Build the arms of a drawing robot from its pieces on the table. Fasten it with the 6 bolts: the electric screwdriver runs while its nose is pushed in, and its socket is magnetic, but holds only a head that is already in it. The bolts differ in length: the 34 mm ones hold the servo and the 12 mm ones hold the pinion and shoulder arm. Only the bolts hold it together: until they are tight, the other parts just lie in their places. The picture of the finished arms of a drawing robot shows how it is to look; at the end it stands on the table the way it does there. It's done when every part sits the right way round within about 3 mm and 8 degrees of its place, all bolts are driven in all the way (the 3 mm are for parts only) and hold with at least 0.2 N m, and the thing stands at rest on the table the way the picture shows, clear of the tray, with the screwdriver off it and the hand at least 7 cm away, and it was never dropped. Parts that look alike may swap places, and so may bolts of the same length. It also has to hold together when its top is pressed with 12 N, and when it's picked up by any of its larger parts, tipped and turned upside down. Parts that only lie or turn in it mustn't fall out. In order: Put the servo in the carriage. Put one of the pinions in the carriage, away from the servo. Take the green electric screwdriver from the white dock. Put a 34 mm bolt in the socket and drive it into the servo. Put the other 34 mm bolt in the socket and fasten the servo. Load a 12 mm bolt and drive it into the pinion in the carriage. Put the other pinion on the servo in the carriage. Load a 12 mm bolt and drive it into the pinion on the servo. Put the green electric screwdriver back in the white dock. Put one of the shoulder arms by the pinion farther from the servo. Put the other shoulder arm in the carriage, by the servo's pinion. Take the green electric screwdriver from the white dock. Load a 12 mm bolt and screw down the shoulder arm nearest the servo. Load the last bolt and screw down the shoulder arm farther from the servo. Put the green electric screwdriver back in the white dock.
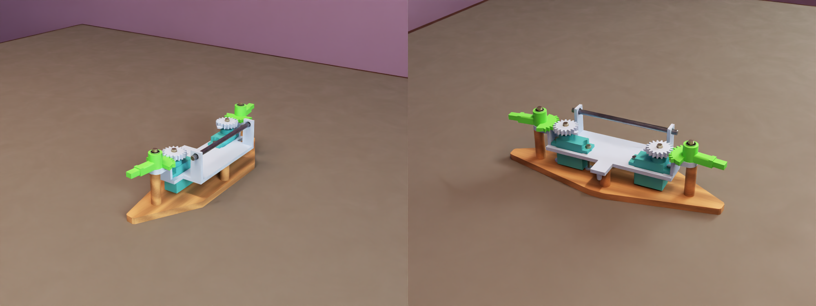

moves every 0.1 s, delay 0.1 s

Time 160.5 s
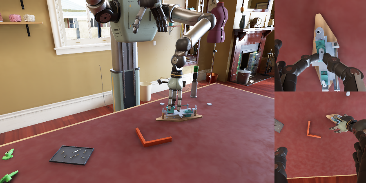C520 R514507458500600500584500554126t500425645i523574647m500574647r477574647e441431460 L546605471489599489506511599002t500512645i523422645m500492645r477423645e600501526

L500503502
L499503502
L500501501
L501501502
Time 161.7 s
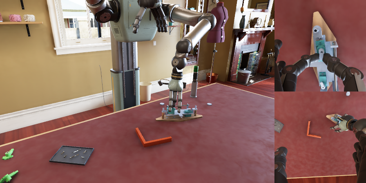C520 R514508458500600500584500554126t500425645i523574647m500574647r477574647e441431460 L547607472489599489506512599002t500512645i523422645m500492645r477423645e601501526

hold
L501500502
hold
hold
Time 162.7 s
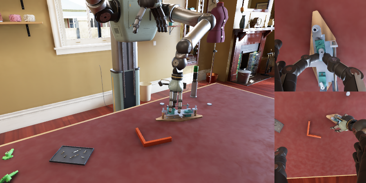C520 R514508458500600500584500554126t500425645i523574647m500574647r477574647e441431460 L547608471490599495506506600002t500512645i523422645m500492645r477423645e597501524

L497500497509501496500
L498501497508500497500
L499501497507500497500
L499502499504500498500
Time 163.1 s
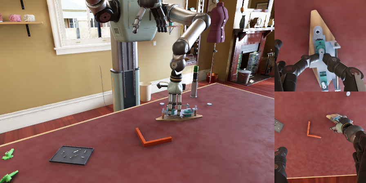C520 R514508458500600500584500554126t500425645i523574647m500574647r477574647e441431460 L546608469495600507507494600002t500512645i523422645m500492645r477423645e587501517

L499502501
L500503501
L500503500
L499504501
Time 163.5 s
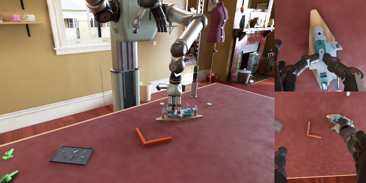C520 R514508458500600500584500554126t500425645i523574647m500574647r477574647e441431460 L546610469496600508507492599002t500512645i523422645m500492645r477423645e584502517

L499504501
L499504501
L500504501
L500503502
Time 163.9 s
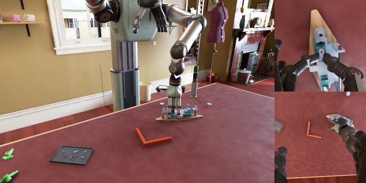C520 R514508458500600500584500554126t500425645i523574647m500574647r477574647e441431460 L545612469496600508507492599002t500512645i523422645m500492645r477423645e583504517

L500502502
hold
hold
hold
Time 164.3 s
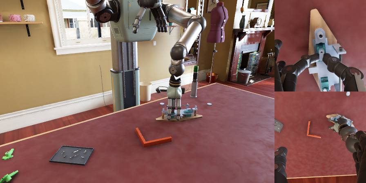C520 R514508458500600500584500554126t500425645i523574647m500574647r477574647e441431460 L546613469496600508507493599002t500512645i523422645m500492645r477423645e583504517

hold
hold
hold
hold
hold
hold
hold
hold
hold
hold
hold
hold
hold
hold
hold
hold
hold
hold
hold
Lt500493497
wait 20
Lt500495498m500506498
Lt500499500m500501500
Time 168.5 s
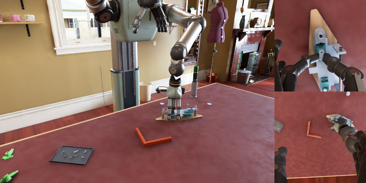C520 R514508458500600500584500554126t500425645i523574647m500574647r477574647e441431460 L545613469496600508507493599002t500512645i523422645m500492645r477423645e583504517

Lt500501500m500499500
hold
Lt500501500m500499500
hold
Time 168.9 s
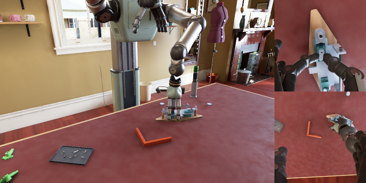C520 R514508458500600500584500554126t500425645i523574647m500574647r477574647e441431460 L545613469496600508507493599005t500514645i523422645m500491645r477423645e583504517

Lt500502500i500497499m500498500r500497499
hold
Lm500499500
Li500492496m500499501r500492496
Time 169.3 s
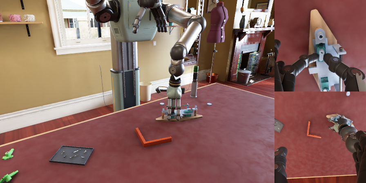C520 R514508458500600500584500554126t500425645i523574647m500574647r477574647e441431460 L545613469496600508507493599008t500515645i523419644m500489645r477420644e583504517

Li500487492m500498501r500485491
Li500487492m500497501r500484490
Li500488492r500486490
L500497501t500501500i500490492
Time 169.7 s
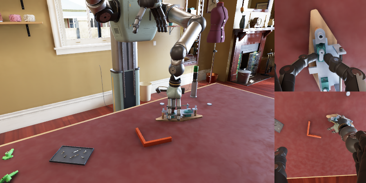C520 R514508458500600500584500554126t500425645i523574647m500574647r477574647e441431460 L545613469496600508507493599011t500516645i523403634m500486646r477402633e583504517

L500493501i500493494r500494496
L500486502
L501482502
L501483502
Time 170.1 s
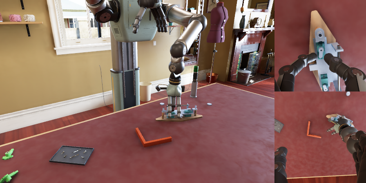C520 R514508458500600500584500554126t500425645i523574647m500574647r477574647e441431460 L545608469496600508507493600012t500516645i523398630m500486646r477399630e585501517

L500487501i500499499r500498498
Lm500499500r500498498
hold
hold
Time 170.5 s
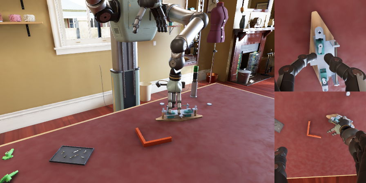C520 R514508458500600500584500554126t500425645i523574647m500574647r477574647e441431460 L545605469496600508507493600013t500517645i523398629m500485646r477399631e586500517

hold
Lr500497497
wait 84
Lt500505502m500495502
Lt500521505m500479505
Lt500542504m500458504
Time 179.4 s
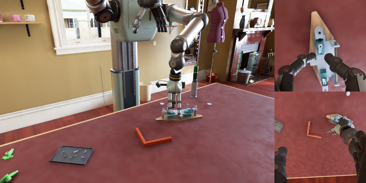C520 R514508458500600500584500554126t500425645i523574647m500574647r477574647e441431460 L545605469496600508507493599036t500527648i523398629m500473650r477399631e586500517

Lt500550500m500450499
Lt500539496m500461495
hold
Lt500513495
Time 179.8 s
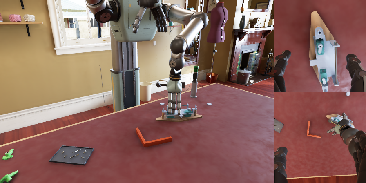C520 R514508458500600500584500554126t500425645i523574647m500574647r477574647e441431460 L545605469496600508507493599122t500569648i523398629m500429648r477399631e586500517

Lt500507497
hold
hold
hold
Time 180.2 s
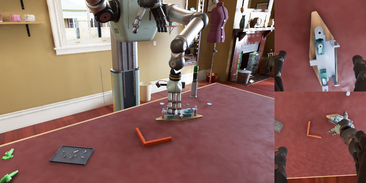C520 R514508458500600500584500554126t500425645i523574647m500574647r477574647e441431460 L545605469496600508507493599126t500576645i523398629m500426647r477399631e586500517

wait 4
Lt500499500m500501500r500498498
L503498503500501500500r500497497
L506496505500502500500t500499500r500498498e505494501
L512493509500504500500t500496500m500503500
L518490513499506500500t500495502i500501501m500507502r500498498
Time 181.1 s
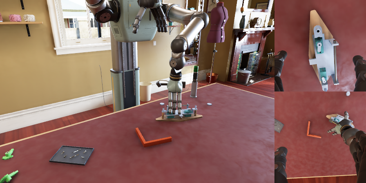C520 R514508458500600500584500554126t500425645i523574647m500574647r477574647e441432460 L547604470496600508509493599126t500574645i523398629m500428647r477400631e589498518

L523489517499507500500t500485504i500505504m500523505r500501500
L527489519499509501500t500475505i500506505m500539504r500503502
L528492520499509501500t500473504i500506505m500540501r500505504
L528494520499509500500t500471500i500506505m500541494r500504503
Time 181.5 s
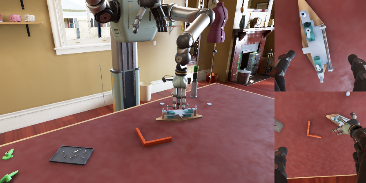C520 R514508458500600500584500554126t500425645i523574647m500574647r477574647e440431460 L559599478497600506522495597071t500553650i523403634m500464652r477406637e601493525

L527495519499510500500t500480497i500507505m500522493r500504503e521489517
L527496519499510500500t500477492i500507505m500518489r500503502
L527497519499509500500t500482492i500507504r500502501
L526499520499509500500t500486493i500507504m500505495
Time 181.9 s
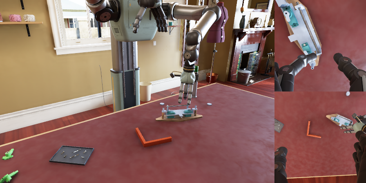C520 R514508458500600500584500554126t500425645i523574647m500574647r477574647e441431460 L569598484497600505535496594021t500530646i523410639m500490642r477411640e611489533

L527499520499510500500t500510496i500487490m500482493r500487490
L527501520499510500500t500505490i500487491m500485491
L528503520499509500500t500504489i500488491m500485493r500488491e516494519
L528504519499509499500t500502490i500494495m500491497
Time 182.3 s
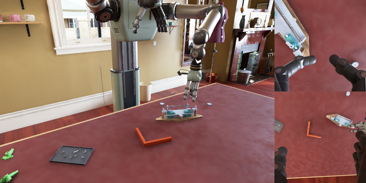C520 R514508458500600500584500554126t500425645i523574647m500574647r477574647e440432460 L581598492498600504548498588030t500528638i523402633m500480633r477401632e619487542

L527504519499510499500t500504493m500490499
L527504519499510500500t500507499m500495499
L529509521499510500500t500510504
L530512521499510500500t500498500m500503500r500498498
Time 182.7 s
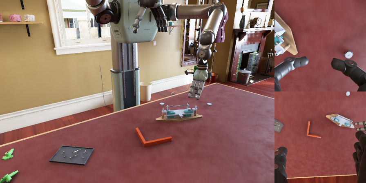C520 R514507458500600500584500554126t500425645i523574647m500574647r477574647e440432460 L594601500499600502560499580042t500531629i523398629m500471631r477399631e626486552

L531516522499511499500t500498498m500501500
L532518523499511499500t500497498e510512526
L529520521499510499500m500499500
L527522519499509500500e506517522
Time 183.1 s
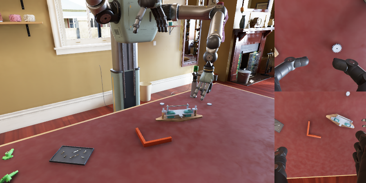C520 R514507458500600500584500554126t500425645i523574647m500574647r477574647e441431460 L608608509500600501572499569040t500530629i523398629m500472630r477399631e630490563

L519521513499507500500
L512518509499504499500
L505513504499502499500
L501508502
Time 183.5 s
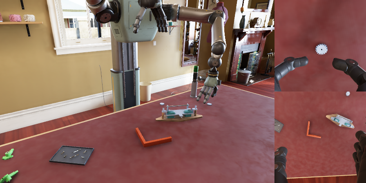C520 R514507458500600500584500554126t500425645i523574647m500574647r477574647e441432460 L616617514500600500578500562041t500531629i523398629m500472630r477399631e631495567

hold
L499500501
hold
hold
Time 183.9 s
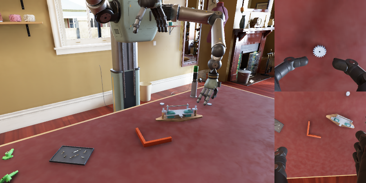C520 R514508458500600500584500554126t500425645i523574647m500574647r477574647e441432460 L616619514501600500578500562041t500531629i523398629m500472630r477399631e631496567

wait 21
L499501500
L499505500
L499509501t500499500
L499513501501500501500
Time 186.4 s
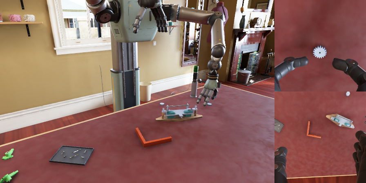C520 R514508458500600500584500554126t500425645i523574647m500574647r477574647e441432460 L616621514501600500578500562041t500530629i523398629m500472630r477399631e630498567

L499515501
L499513500
L498509500
L499504500
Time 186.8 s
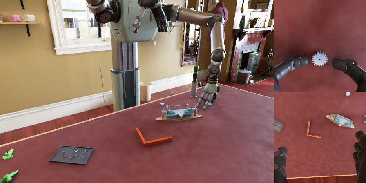C520 R514508458500600500584500554126t500425645i523574647m500574647r477574647e441432460 L615627514500600501578500562040t500530629i523398629m500472630r477399631e629501564

L499502500
Lr500498499
Lm500500501r500498498
Lr500498498
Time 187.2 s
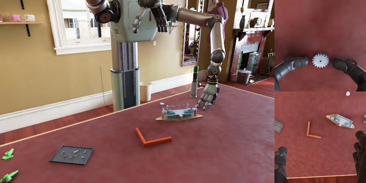C520 R514507458500600500584500554126t500425645i523574647m500574647r477574647e441432460 L615628514500600501578500562040t500530629i523398629m500472630r477399630e629502564

hold
Lt500498500m500501501
hold
Lt500496499i500502501m500505499r500502502
Lt500494498i500506505m500510497r500506505
Lt500492497i500506505m500514495
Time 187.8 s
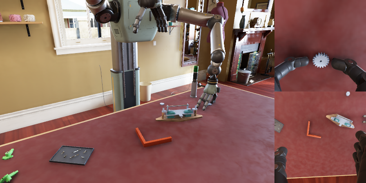C520 R514508458500600500584500554126t500425645i523574647m500574647r477574647e441432460 L615628514500600501578500562035t500527629i523399630m500475630r477398630e629502564

Lt500492497i500506505m500511495r500506505
Lt500493498i500506505m500507498r500506505
L500500502i500506505r500506505
Lt500493498i500506505m500509498r500506505
